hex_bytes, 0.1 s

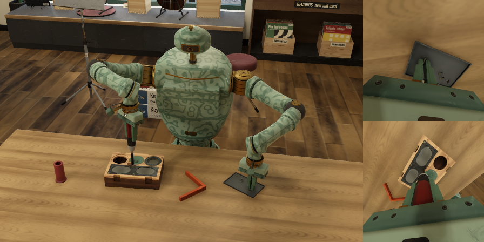R -198 878 1394, -2 100 -1, -68 0 73, 31. L 301 1074 1316, 0 100 0, -85 0 52, 6. Base. Camera 1089, 0 50 87, 100 -1 0

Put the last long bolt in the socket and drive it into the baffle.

7EC7F67FA800800800CE0800800800800800800EDB800800800
